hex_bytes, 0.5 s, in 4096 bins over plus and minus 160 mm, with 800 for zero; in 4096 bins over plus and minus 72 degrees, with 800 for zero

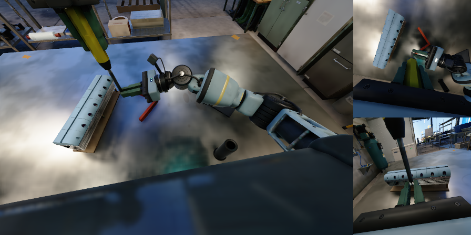R -184 314 297, -97 16 -16, -16 0 99, 10. L -197 149 298, 1 100 0, 99 -1 17, 30. Base. Camera 1211, 0 85 52, 100 0 0

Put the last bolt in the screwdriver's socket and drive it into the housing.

7688195FA7DD74697EE947066077C9800800800FF3800800800
